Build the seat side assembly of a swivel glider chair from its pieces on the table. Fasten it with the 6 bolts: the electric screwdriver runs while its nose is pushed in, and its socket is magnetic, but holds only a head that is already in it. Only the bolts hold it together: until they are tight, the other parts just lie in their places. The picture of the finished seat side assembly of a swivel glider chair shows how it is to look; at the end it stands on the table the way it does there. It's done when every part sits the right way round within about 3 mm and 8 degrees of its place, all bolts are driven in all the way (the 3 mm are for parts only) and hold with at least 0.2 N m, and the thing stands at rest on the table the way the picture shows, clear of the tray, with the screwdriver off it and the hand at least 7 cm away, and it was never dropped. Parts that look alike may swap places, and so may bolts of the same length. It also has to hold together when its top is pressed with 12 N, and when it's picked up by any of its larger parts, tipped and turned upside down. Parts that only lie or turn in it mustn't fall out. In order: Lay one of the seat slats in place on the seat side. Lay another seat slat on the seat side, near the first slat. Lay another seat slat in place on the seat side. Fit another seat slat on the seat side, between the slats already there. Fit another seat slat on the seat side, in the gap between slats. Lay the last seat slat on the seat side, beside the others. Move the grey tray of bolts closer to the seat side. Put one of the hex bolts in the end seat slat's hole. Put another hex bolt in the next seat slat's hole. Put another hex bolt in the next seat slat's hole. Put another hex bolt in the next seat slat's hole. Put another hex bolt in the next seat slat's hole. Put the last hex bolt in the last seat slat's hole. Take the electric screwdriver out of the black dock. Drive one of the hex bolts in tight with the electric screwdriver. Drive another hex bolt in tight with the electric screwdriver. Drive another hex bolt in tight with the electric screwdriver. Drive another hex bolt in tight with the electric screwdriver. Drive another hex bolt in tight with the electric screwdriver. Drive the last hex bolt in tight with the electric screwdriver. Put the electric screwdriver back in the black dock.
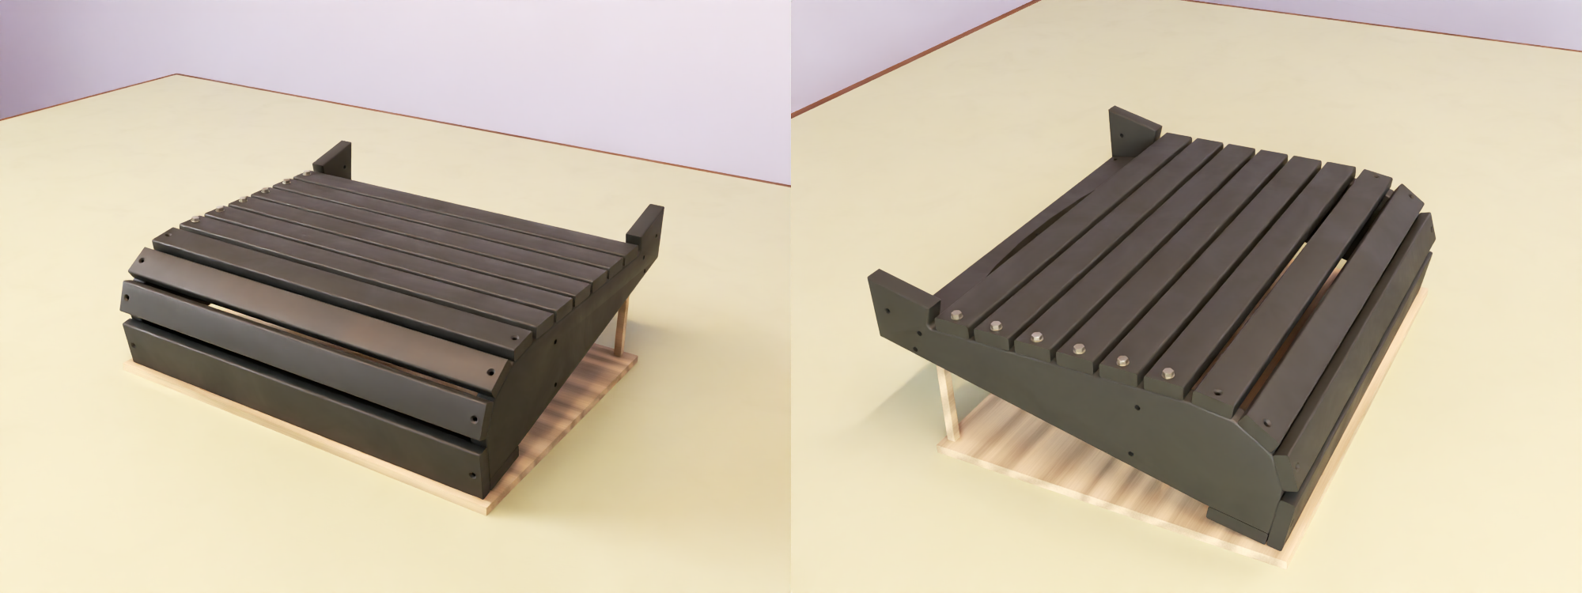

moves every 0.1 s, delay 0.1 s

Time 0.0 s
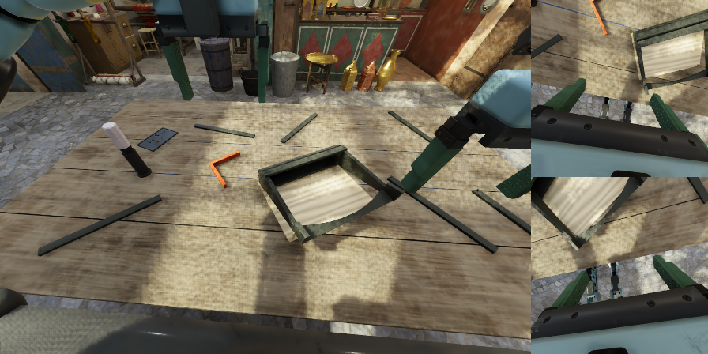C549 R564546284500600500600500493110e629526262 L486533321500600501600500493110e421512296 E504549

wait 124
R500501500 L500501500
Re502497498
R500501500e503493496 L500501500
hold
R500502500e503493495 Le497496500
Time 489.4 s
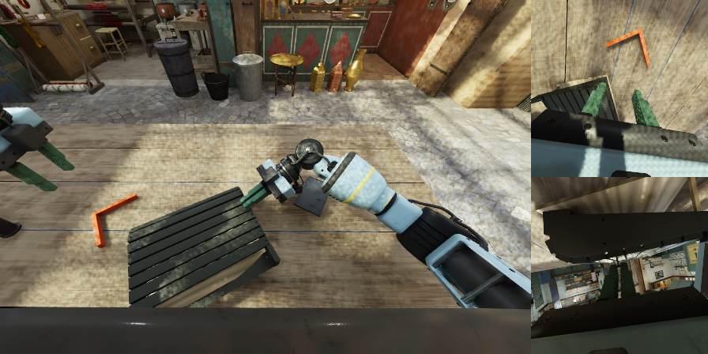C550 R487604312420543458547500412006e587588283 L393573310500600500494500600046e360530240 E500550

R502500501494500512500
R502500501494500511500
R502500501495500510500
hold
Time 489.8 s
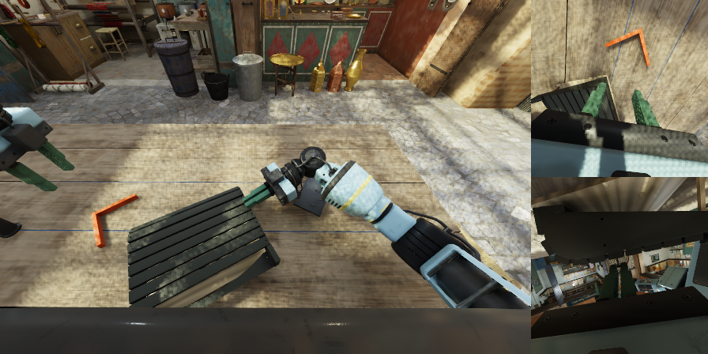C550 R488604313415526455547500412006e586594280 L393573309500600500494500600046e360530240 E500550

hold
hold
hold
hold
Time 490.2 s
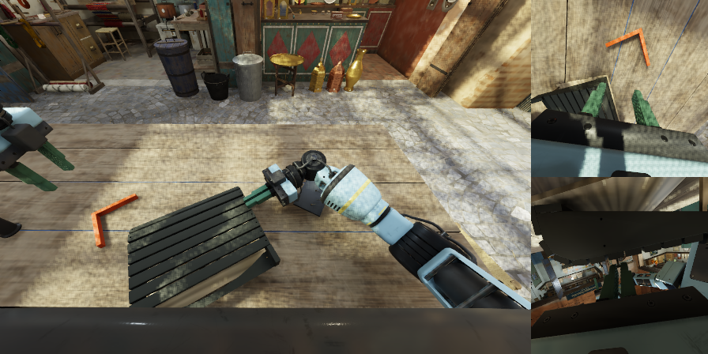C550 R489604313413520454547500412006e585595279 L393573309500600500494500600046e360530240 E500550

hold
R500501501499500501500
R500502501
R500502500499500501500
R500502500
R500502500
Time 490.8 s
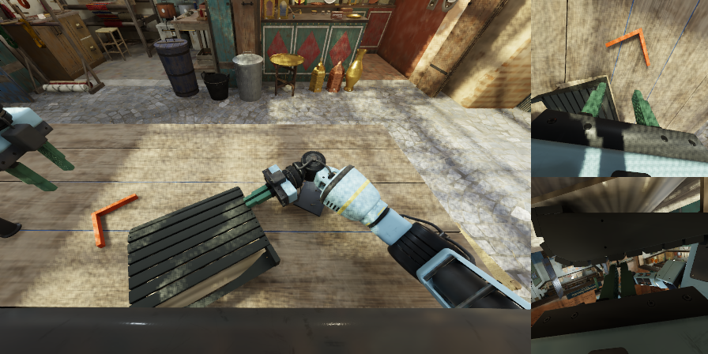C550 R489605313413519454547500412006e584596278 L393573309500600500494500600046e360530240 E500550

R500503500
R500503500
R500503500
R500504500
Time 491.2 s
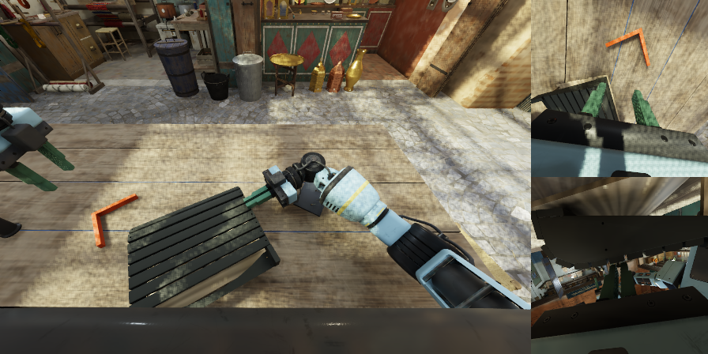C550 R488605313413518454547500412006e584596278 L393573310500600500494500600046e360530240 E500550

R500500500500500500500
hold
hold
hold
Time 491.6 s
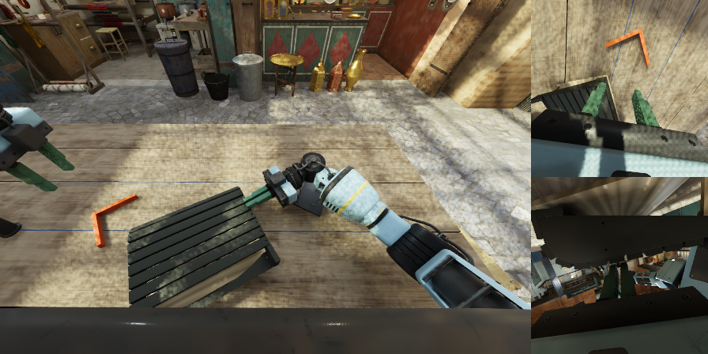C550 R489605313413518454547500412006e584596278 L393573309500600500494500600046e360530240 E500550

hold
hold
R500500500500500500515
R500500500500500500505
hold
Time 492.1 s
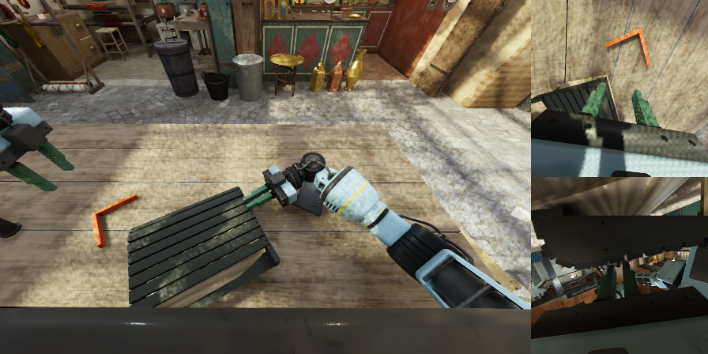C550 R489605313413518454547500412020e584596278 L393573309500600500494500600046e360530240 E500550

hold
hold
hold
hold
